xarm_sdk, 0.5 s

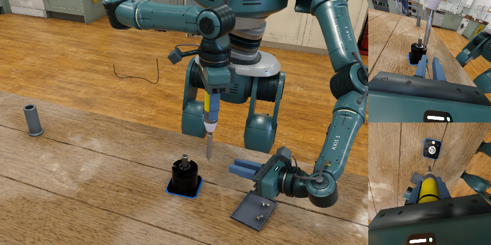R 462 63 252, 0 1 -100, -86 -50 0, 34. L 464 138 107, -25 -95 -19, -97 26 0, 16. Base. Camera 1140 262 676, -78 -31 -55, -37 93 1
right.set_servo_cartesian([462.2, 63.3, 251.7, -179.8, 0.3, -59.8])
right.set_gripper_position(264)
left.set_servo_cartesian([464.1, 137.9, 107.0, -179.2, -78.8, -105.7])
left.set_gripper_position(126)
base.move(0.0, 0.0, 0.0)

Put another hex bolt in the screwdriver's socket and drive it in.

right.set_servo_cartesian([467.0, 29.5, 221.6, -179.8, 0.2, -59.8])
right.set_gripper_position(173)
left.set_servo_cartesian([463.9, 137.7, 107.1, -179.3, -78.8, -105.6])
base.move(-0.2, 0.2, 0.0)
